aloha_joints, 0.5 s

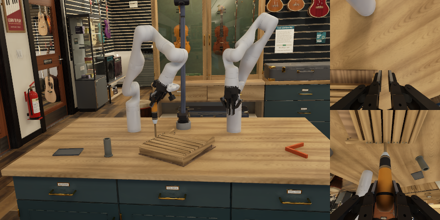R joints 39 34 -4 76 11 101 17, 371 -124 264, -28 -47 -84, 87 -50 -1, 31. L joints -66 26 -96 129 31 58 162, 296 294 195, 0 -1 -100, 50 87 -1, 14. Camera 2002 176 633, -96 -14 -24, -14 99 -4
[-1.158, 0.458, -1.673, 2.248, 0.534, 1.012, 2.836, 0.17, 0.685, 0.599, -0.061, 1.335, 0.192, 1.764, 0.290, 0.37]

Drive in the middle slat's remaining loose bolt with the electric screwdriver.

[-1.158, 0.458, -1.673, 2.247, 0.534, 1.012, 2.836, 0.17, 0.686, 0.604, -0.061, 1.352, 0.192, 1.739, 0.283, 0.25]
